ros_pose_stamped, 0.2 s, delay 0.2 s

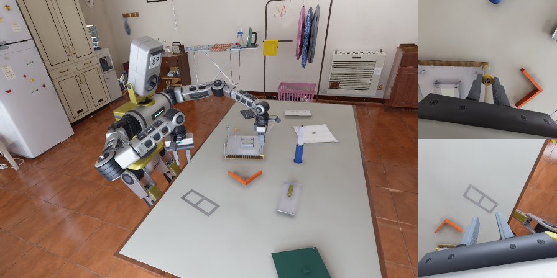R 370 -231 271, 0 0 -100, -87 -50 0, 37. L 607 236 117, 4 -5 -100, 7 -100 6, 23. Base. Camera 852 -927 873, -38 76 -52, 91 39 -9
right_pose: {position: {x: 0.3699, y: -0.2313, z: 0.2710}, orientation: {x: 0.866, y: -0.500, z: 0.001, w: 0.001}}
right_gripper: {position: 0.0368}
left_pose: {position: {x: 0.6073, y: 0.2356, z: 0.1173}, orientation: {x: 0.999, y: 0.038, z: 0.019, w: 0.028}}
left_gripper: {position: 0.0227}
base: {forward: 0.0000, left: 0.0000, turn_left: 0.000}

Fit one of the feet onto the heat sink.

right_pose: {position: {x: 0.3699, y: -0.2312, z: 0.2710}, orientation: {x: 0.866, y: -0.500, z: 0.001, w: 0.001}}
left_pose: {position: {x: 0.6083, y: 0.2359, z: 0.1146}, orientation: {x: 0.999, y: 0.038, z: 0.018, w: 0.028}}
left_gripper: {position: 0.0097}
base: {forward: -0.0001, left: 0.0000, turn_left: 0.000}
